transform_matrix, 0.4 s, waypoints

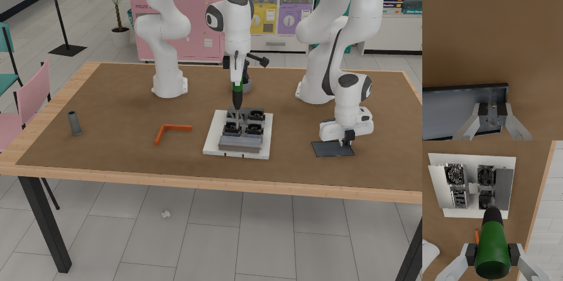R 483 18 299, 0 2 -100, 100 0 0, 37. L 450 446 19, -3 14 -99, -19 97 14, 11. Camera 1746 107 939, -80 -12 -59, -13 99 -3
right matrix: 0.003 1.000 -0.001 0.483 1.000 -0.003 0.018 0.018 0.018 -0.001 -1.000 0.299; gripper: 0.037
left matrix: -0.982 -0.186 -0.026 0.450 -0.188 0.973 0.137 0.446 0.000 0.139 -0.990 0.019; gripper: 0.011

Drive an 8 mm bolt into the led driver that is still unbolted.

right matrix: 0.003 1.000 0.002 0.483 1.000 -0.003 0.018 0.018 0.018 0.002 -1.000 0.299; gripper: 0.000
left matrix: -0.982 -0.186 -0.026 0.450 -0.188 0.973 0.137 0.443 0.000 0.139 -0.990 0.019
